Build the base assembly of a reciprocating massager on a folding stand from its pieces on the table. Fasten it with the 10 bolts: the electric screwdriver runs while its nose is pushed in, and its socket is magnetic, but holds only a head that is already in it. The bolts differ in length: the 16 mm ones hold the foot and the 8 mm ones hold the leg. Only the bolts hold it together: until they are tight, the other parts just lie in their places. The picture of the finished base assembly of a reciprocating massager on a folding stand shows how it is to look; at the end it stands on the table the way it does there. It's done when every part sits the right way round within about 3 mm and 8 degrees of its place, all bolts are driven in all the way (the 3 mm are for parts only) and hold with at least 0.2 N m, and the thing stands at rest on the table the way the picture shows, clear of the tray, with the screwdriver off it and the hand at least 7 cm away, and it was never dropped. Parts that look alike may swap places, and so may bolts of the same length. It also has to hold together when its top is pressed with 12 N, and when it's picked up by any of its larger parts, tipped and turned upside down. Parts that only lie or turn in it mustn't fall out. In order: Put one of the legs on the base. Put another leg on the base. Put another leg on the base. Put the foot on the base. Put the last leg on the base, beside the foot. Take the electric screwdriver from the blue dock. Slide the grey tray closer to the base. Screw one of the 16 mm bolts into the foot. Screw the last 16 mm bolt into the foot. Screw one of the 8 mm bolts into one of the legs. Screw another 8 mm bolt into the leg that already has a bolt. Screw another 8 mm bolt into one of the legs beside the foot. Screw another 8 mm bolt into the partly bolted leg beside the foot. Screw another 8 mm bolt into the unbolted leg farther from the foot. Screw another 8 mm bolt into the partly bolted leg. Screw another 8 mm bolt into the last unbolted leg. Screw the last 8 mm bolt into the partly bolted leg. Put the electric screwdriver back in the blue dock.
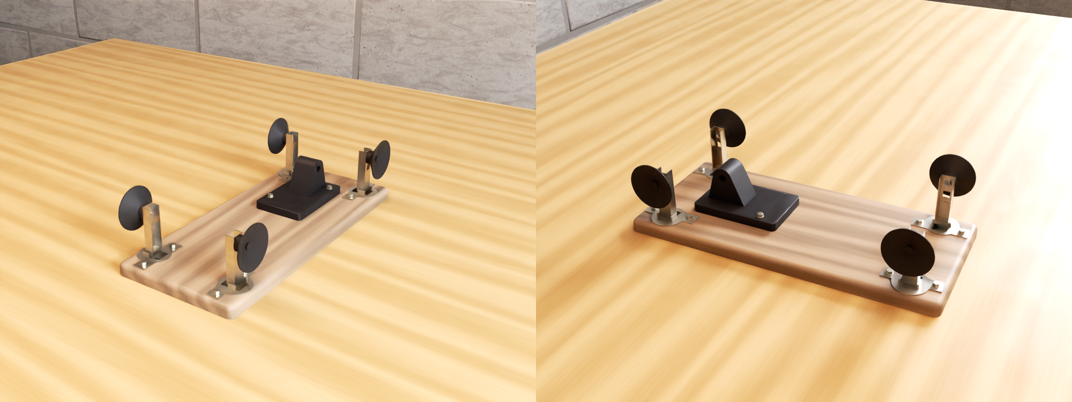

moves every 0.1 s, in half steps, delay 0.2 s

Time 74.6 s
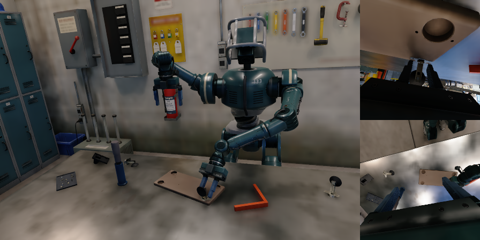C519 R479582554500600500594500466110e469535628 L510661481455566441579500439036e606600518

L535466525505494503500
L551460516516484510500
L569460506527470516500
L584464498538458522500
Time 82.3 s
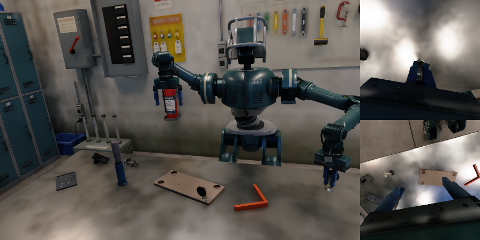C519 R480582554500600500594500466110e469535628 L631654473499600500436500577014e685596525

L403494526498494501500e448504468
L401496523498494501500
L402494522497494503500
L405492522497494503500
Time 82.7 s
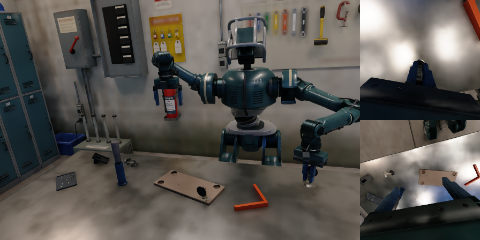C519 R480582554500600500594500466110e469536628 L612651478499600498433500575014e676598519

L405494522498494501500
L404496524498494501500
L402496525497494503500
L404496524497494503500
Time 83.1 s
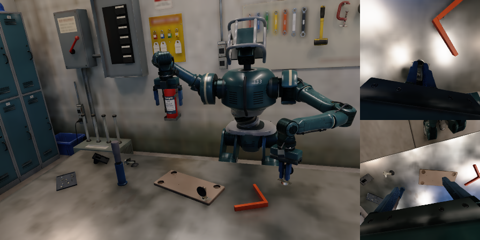C519 R480582554500600500594500466110e469536628 L587650483497600496429501571014e656600512

L404496521498494504500
L400494519498494504500
L400492519497494503500
L401494523497494503500
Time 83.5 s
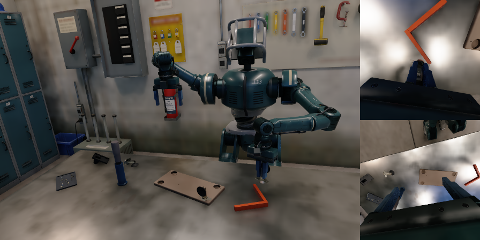C519 R480582554500600500594500466110e469536628 L568649488496600495427500568014e643600510

L402496525497494503500
L401498523498494501500
L405502522498494501500
L414506520497494503500
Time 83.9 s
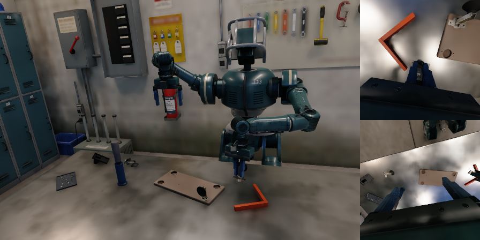C519 R480582554500600500594500466110e469536628 L546648492495600493423500564014e622599512

L434516516
L455528510498498501500
L476530506
L491522502
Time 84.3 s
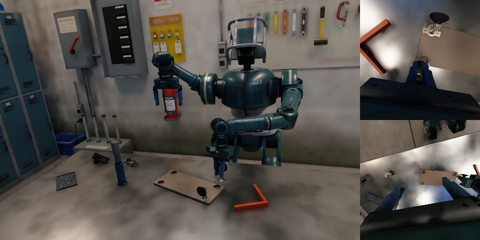C519 R479582555500600500594500466110e469536628 L527650497494599492421501561014e604598518

L500512500
hold
hold
hold
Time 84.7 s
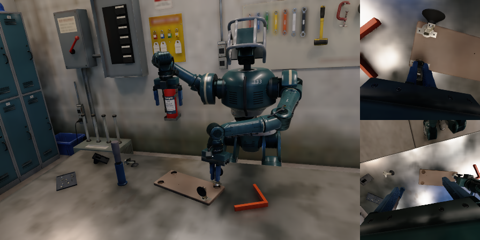C519 R480582554500600500594500466110e469536628 L524655497494599491421500561014e600600520

hold
L500500500
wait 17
L501504502
L501508502501500502500
L501510502
L501508502
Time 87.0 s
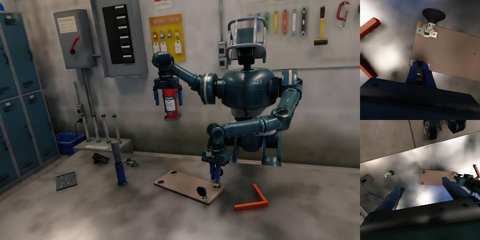C519 R480582554500600500594500466110e469536628 L524656498494599492421500561014e601601520

L501508502
L500506500
L500504500
L501504502
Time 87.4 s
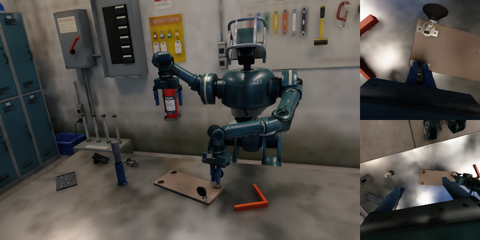C519 R480582554500600500594500466110e469536628 L525657498493599492421500561014e601601520

L501504504
L500502503502500499500
L500502500505500496500
L499504498508500493500
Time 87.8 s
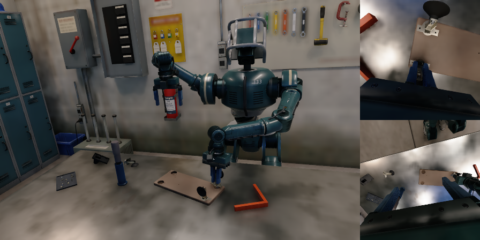C519 R480582554500600500594500466110e469536628 L525658498493599492421500561014e601602520

L496506498508500493500
L497508500508500493500
L497508500506500498500
L497508500504500499500
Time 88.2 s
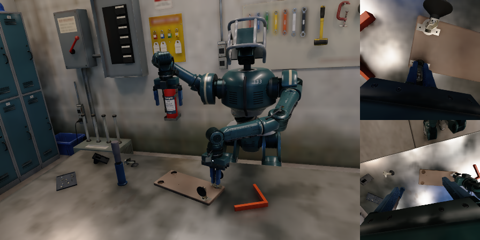C519 R480582554500600500594500466110e469536628 L525659498498600497421500561014e597601523

L498508501
L498506501
hold
L498506501
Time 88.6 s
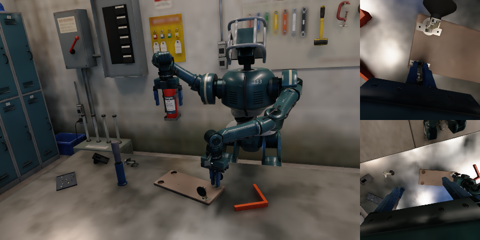C519 R480582554500600500594500466110e469536628 L524661498500600500420500561014e594601525

hold
L500500500
hold
hold
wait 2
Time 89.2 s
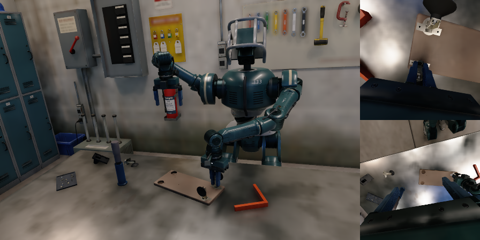C519 R480582554500600500594500466110e469536628 L524661498500600500421500561014e595601524

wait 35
L498500501500500500522
hold
hold
hold
hold
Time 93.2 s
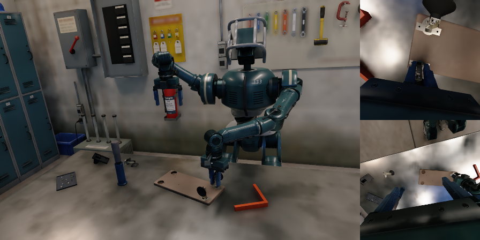C519 R480582554500600500594500466110e469536628 L524661498500600500421500561028e595601525

hold
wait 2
L500496500
L500488500
L500474500
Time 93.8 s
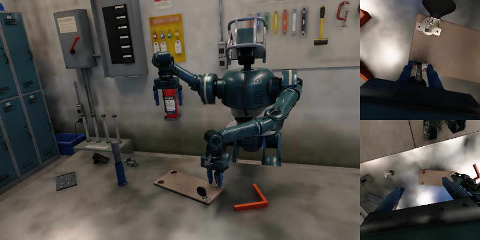C519 R480582554500600500594500466110e469536628 L524661498500600500421500561036e595601525

L502458499
L502450499
L502448499
L509448498502498499500
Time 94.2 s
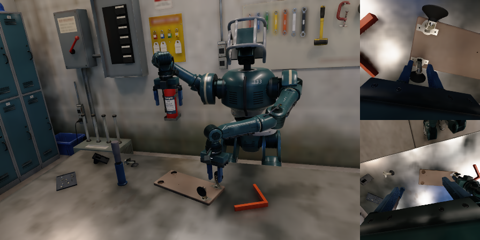C519 R480582554500600500594500466110e469536628 L524654498499600500421500561036e595598523

L519448494500496497500
L538456485499488493500
L558470475498478489500
L576488468495468486500
